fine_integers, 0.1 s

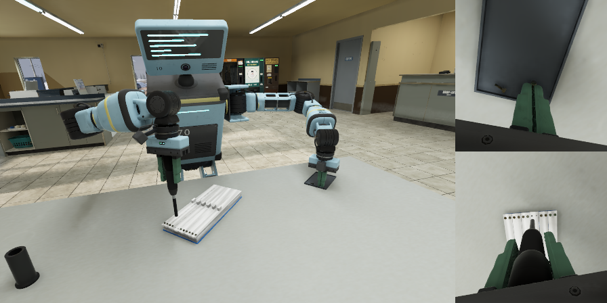R 566 -107 203, 7 -5 -100, -58 -81 0, 34. L 437 508 15, -2 0 -100, 80 60 -2, 1. Base. Camera 1173 -84 474, -92 23 -32, 25 97 -4
56628,-10684,20295,29660,-9547,1197,3417,43664,50787,1520,-14037,-27883,182,135,0,0,0

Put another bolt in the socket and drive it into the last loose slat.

56616,-10673,20398,29661,-9547,1199,22,43607,50753,1431,-14066,-27848,213,0,1,0,0
